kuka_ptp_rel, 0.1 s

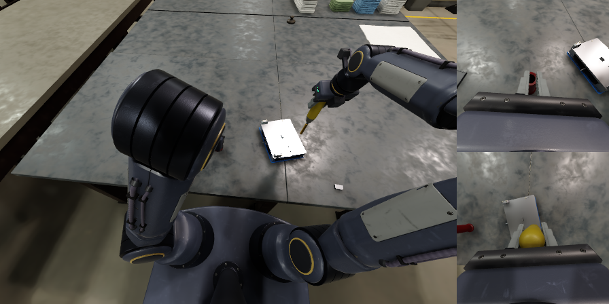R joints -13 13 -13 94 -15 50 -5, 521 -258 263, 38 7 -92, 16 -99 -1, 34. L joints -69 44 -60 140 -15 -34 29, 452 102 136, 78 -16 -60, -20 -98 0, 13. Torso joints 454. Base. Camera 39 6 691, 51 6 -86, 11 -99 0

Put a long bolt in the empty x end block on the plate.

R: PTP_REL {A1 0.02, A2 0.04, A3 -0.01, A4 0.12, A5 -0.01, A6 -0.16, A7 0.01}
R: GRIP(0.4)
L: PTP_REL {A1 0.59, A2 0.32, A3 -1.69, A4 -0.33, A5 0.47, A6 1.59, A7 1.46}
SET_torso({t1 0.9})
